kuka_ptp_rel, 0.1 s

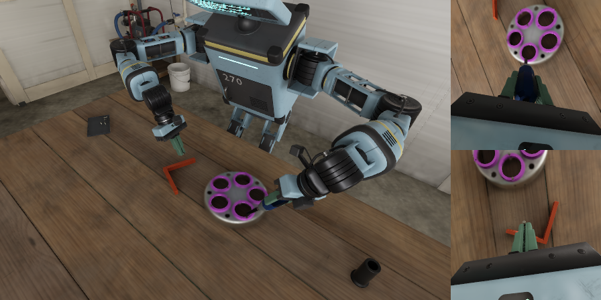R joints 116 30 -96 103 -86 60 -20, 489 -25 109, 1 42 -91, 100 0 0, 2. L joints 122 63 -93 82 -60 81 -120, 546 364 183, 0 -50 -87, -69 63 -36, 33. Torso joints 381. Base. Camera 962 460 713, -63 -39 -67, -56 83 4

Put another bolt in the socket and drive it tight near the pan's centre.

R: PTP_REL {A1 0.15, A2 -0.06, A3 -0.30, A4 -0.08, A5 0.14, A6 -0.22, A7 -0.06}
R: GRIP(0.0)
L: PTP_REL {A1 2.31, A2 -0.43, A3 -2.19, A4 2.31, A5 0.84, A6 -1.28, A7 0.52}
L: GRIP(0.0)
